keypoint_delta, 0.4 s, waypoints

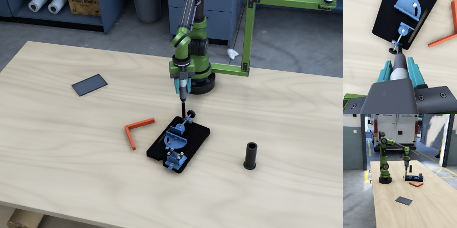R -10 1084 1250, 0 100 -4, -100 0 -10, 34. Camera 1287, -4 70 71, 100 5 0

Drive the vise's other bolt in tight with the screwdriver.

R502502501466500495534500501
